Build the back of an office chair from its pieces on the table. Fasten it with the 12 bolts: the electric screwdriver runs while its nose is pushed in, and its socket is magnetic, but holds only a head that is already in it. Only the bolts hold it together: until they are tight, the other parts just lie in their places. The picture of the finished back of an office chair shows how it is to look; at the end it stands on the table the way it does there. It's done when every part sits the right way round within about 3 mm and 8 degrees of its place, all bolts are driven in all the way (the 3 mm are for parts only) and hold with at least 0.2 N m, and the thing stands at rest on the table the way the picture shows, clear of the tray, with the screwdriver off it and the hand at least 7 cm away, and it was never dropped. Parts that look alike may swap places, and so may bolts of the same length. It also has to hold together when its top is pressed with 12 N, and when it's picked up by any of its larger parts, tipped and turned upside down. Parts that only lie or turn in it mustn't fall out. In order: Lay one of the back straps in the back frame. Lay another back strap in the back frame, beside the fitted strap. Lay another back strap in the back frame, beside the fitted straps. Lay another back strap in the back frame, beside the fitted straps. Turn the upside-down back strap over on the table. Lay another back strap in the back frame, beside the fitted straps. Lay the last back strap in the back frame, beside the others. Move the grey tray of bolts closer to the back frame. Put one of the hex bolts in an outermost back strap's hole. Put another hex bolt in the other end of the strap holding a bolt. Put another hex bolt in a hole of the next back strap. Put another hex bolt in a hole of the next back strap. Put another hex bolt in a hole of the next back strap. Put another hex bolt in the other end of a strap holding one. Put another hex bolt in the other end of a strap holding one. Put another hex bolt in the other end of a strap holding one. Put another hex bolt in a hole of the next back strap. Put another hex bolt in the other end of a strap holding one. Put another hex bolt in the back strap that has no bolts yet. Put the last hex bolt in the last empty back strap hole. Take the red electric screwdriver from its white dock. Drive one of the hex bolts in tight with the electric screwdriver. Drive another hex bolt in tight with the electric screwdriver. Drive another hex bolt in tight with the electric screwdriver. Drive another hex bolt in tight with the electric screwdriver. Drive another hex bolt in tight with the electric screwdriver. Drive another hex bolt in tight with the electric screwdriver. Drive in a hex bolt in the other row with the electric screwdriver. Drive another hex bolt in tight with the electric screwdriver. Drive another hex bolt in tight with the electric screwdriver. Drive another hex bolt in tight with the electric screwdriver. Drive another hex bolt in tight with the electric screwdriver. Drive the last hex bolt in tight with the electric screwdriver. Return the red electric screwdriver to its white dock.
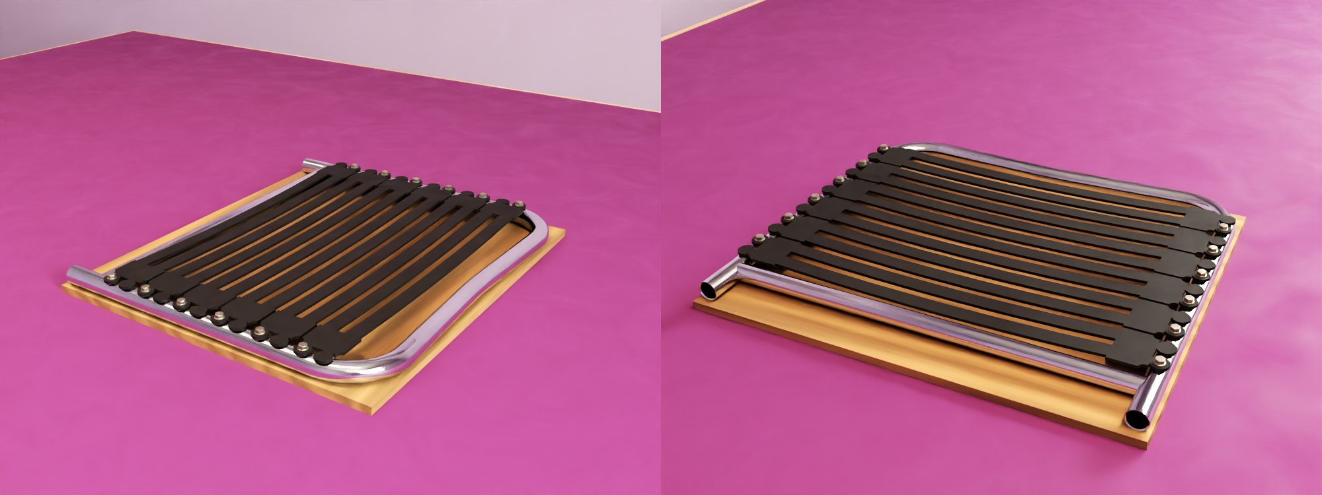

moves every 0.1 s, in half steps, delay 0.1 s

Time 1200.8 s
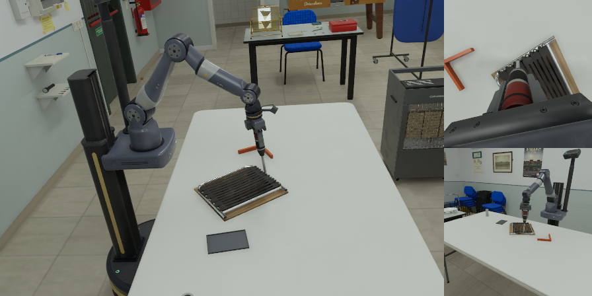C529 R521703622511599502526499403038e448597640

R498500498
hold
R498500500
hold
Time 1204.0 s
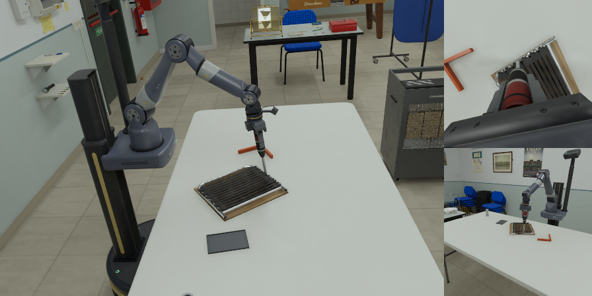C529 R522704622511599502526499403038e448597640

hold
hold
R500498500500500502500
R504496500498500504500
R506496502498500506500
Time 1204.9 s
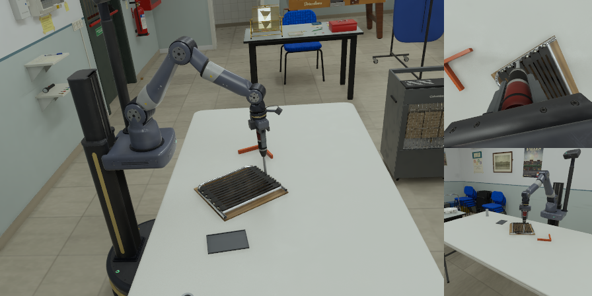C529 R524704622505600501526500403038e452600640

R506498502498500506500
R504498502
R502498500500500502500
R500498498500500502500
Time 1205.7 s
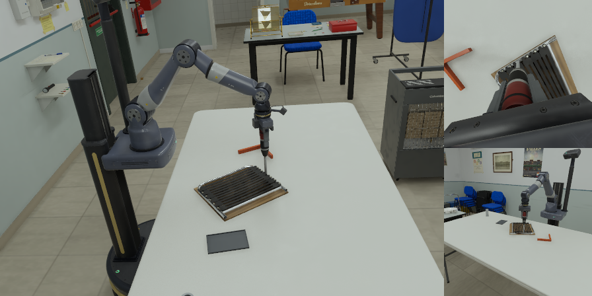C529 R526704623500600500526500403038e455603641

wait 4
R498500500
R498502500
R498504500
hold
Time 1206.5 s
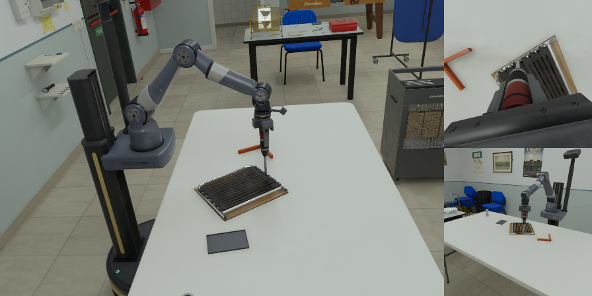C529 R526704623500600500526500403038e455603641

R498504500
R498506500
hold
hold
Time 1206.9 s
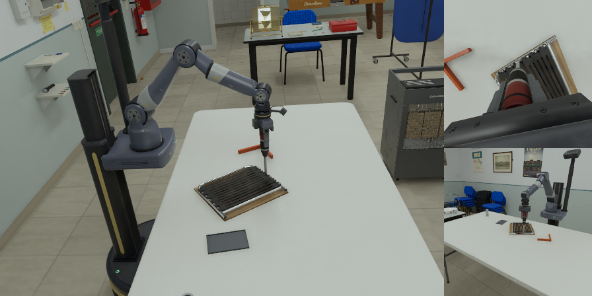C529 R526705623500600500526500403038e455604641

R498504500
R498506500
hold
hold
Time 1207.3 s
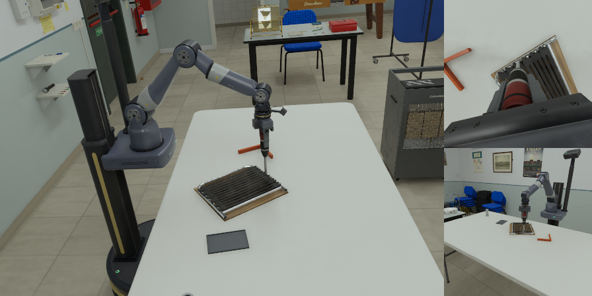C529 R526705623500600500526500403038e455604641

hold
hold
hold
hold
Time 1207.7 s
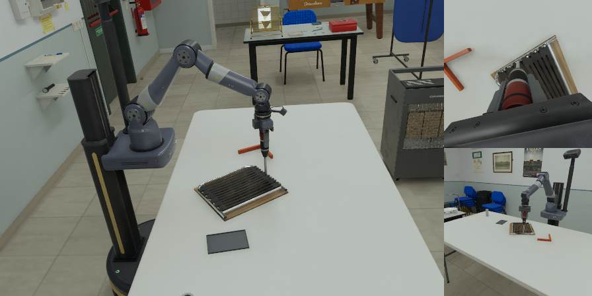C529 R526705623500600500526500403038e455604641

hold
R498506500
hold
R498506500
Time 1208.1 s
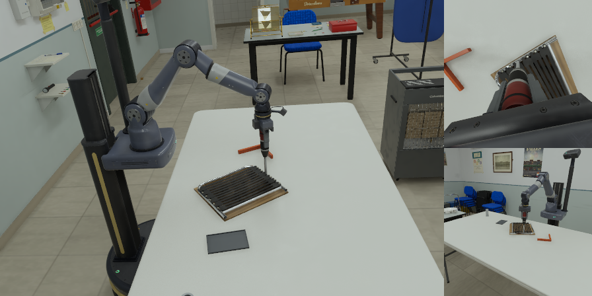C529 R526705623500600500526500403038e455604641

hold
hold
R498506500
hold
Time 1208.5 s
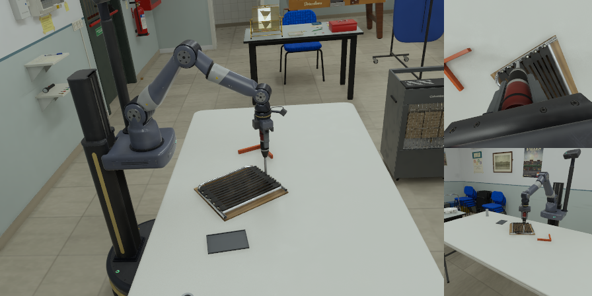C529 R526705623500600500526500403038e455604641

hold
hold
R498506498
hold
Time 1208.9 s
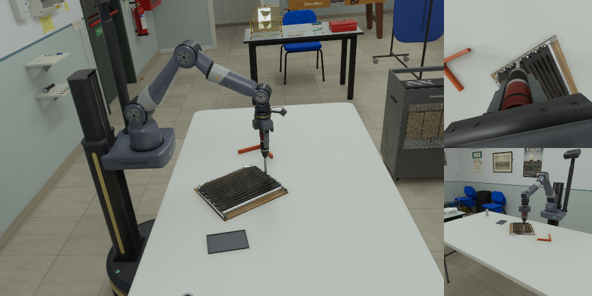C529 R526706623500600500526500403038e455604641

hold
R496506500
hold
hold
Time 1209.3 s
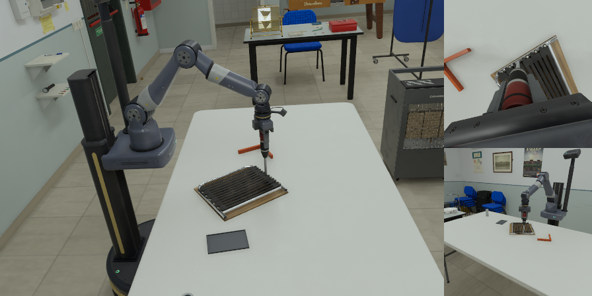C529 R526706623500600500526500403038e455604641

hold
hold
hold
hold
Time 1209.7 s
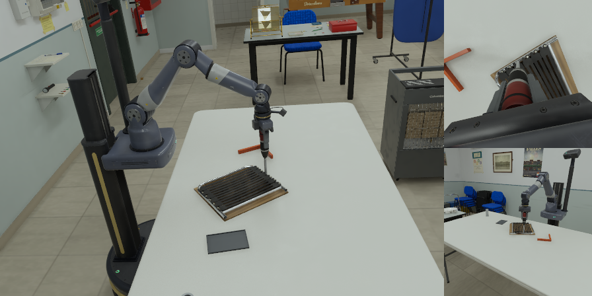C529 R526706623500600500526500403038e455604641

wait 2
R498500500500496500500
R498492502500492500500
R498490502500492500500
R498490502
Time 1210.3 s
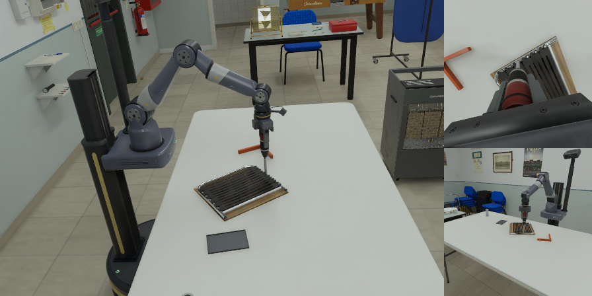C529 R526705623500600500528500404038e455603641

R498488500
hold
R498494500500500500500
R498496500
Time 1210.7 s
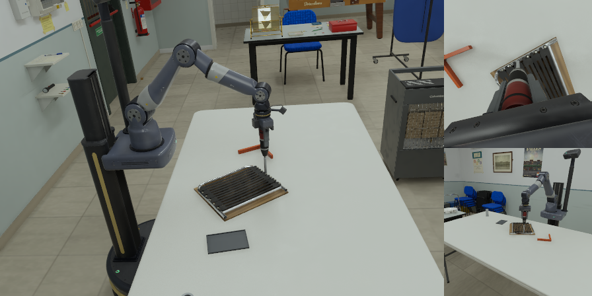C529 R526704623500600500530500405038e455603641

hold
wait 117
R498494498500502500500
R500488496500508500500
R505484484504510502500
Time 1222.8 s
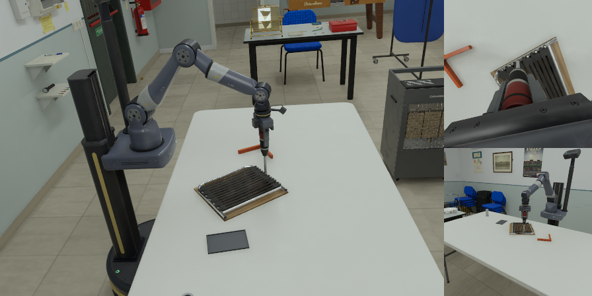C529 R526704623500600499530500404038e455603641

R518484459514506507500
R529490439522502511500
R533498433525500513500
R526502447518500509500
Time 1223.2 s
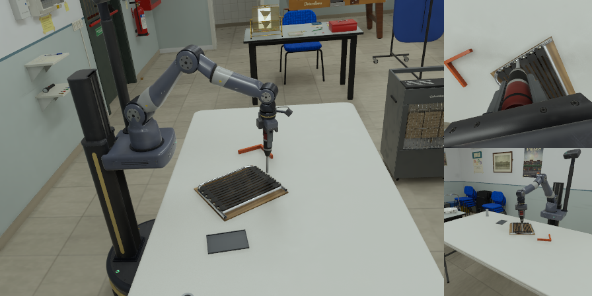C529 R530701615494599509525510404037e459610634

R515502469510500504500
R505500488
R500502498
R500502502
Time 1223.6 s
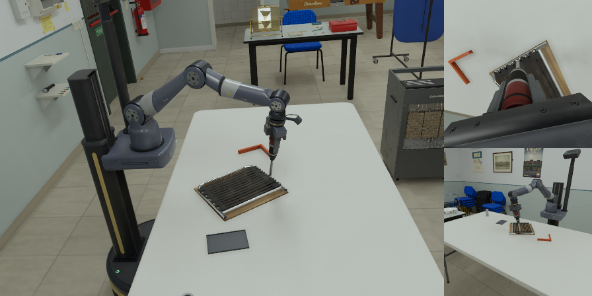C529 R534702607490598519524520405038e464622627

R500500502
R498498502
hold
R498496500
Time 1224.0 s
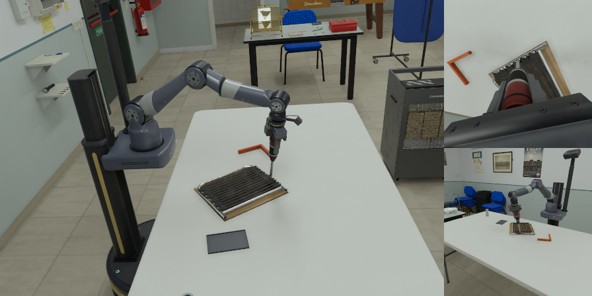C529 R534703607490598518524520405037e465622627

hold
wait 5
R498498500
hold
R498500502
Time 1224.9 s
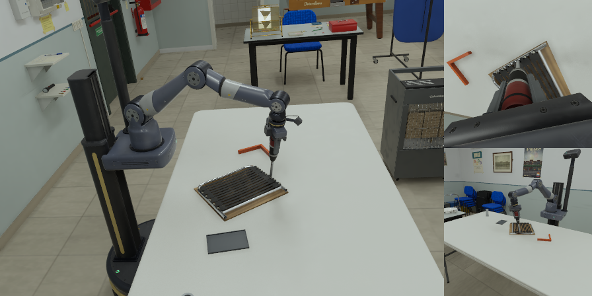C529 R534704607490598518524520405037e465622627

R498500502
R498500502
hold
R498498502
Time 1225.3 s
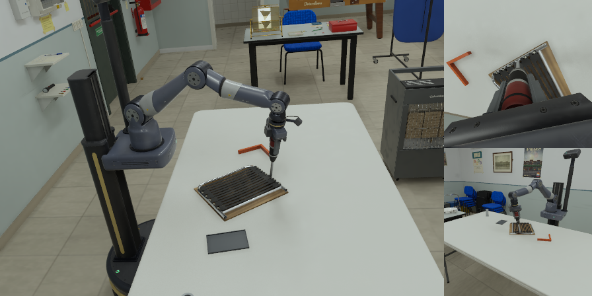C529 R534704608490598518524520405037e465622627

R498498502
R498498500
hold
hold
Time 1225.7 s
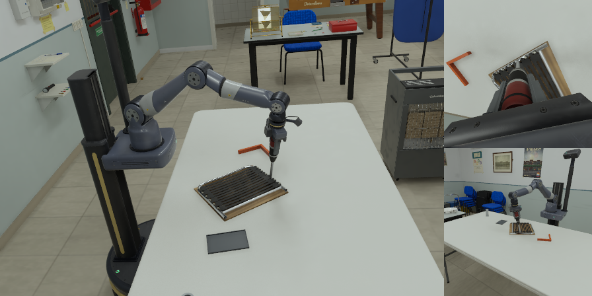C529 R534705608490598518524520405037e465622627

hold
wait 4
R494496504496500498500
R492496508494500496500
R493496512492500494500
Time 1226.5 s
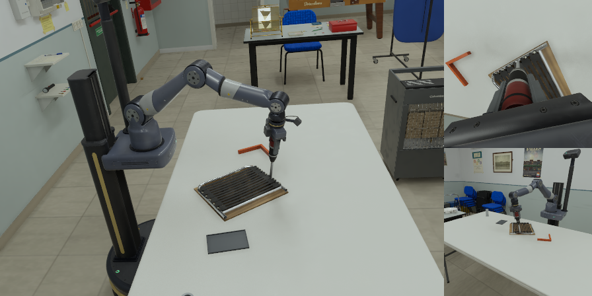C529 R534705608491598517524518405037e464621628

R491496514490500494500
R491496518488500495500
R489496520488500495500
R489496520488500495500
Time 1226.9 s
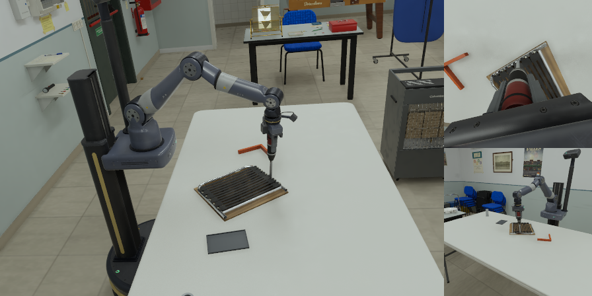C529 R532704612495600508525509404037e461614632

R489496518490500494500
R491498512494500496500
R494498506498500498500
R496498504500500500500
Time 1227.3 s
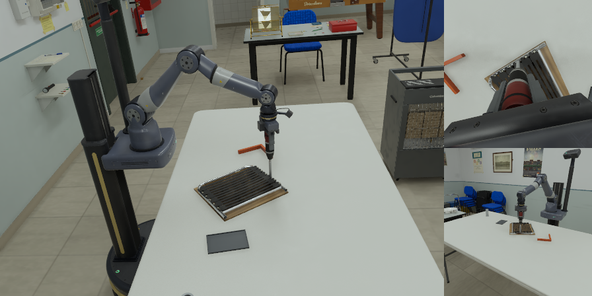C529 R531704615499600500525500403037e458608637

R496498504500500500500
hold
hold
hold
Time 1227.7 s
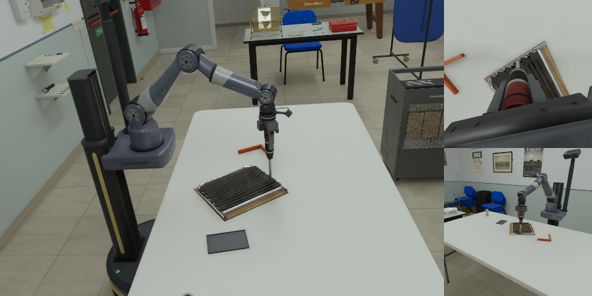C529 R531704615500600499525499403037e458608637

hold
hold
hold
hold
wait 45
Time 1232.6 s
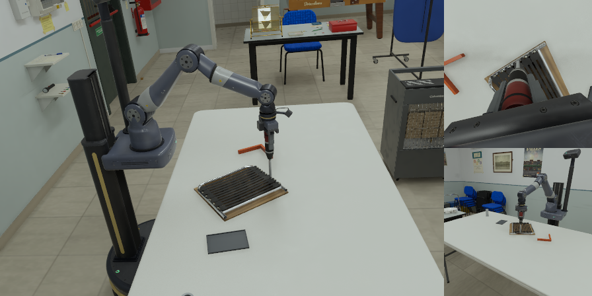C529 R531704615500600499525499403037e458608637

hold
hold
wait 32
R496496502
R496498502
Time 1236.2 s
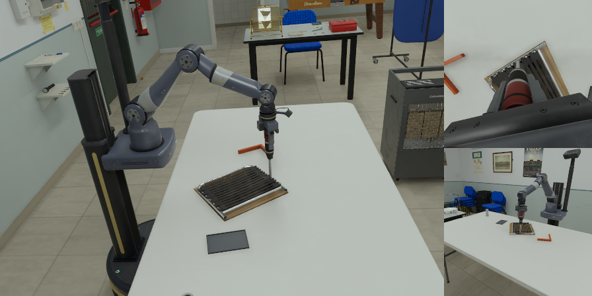C529 R531704615500600499525499403037e458608637

R496500502
R496502502
R496504500
R498506500
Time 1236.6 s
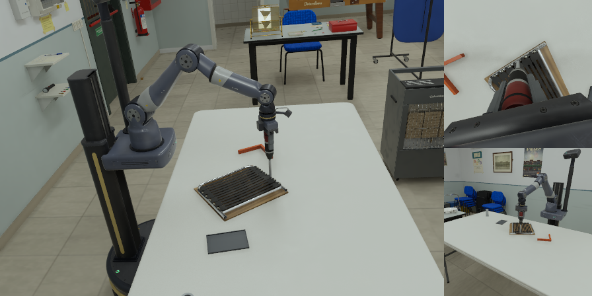C529 R530704615500600499525499403037e458607637

R498508500
hold
hold
R496504500
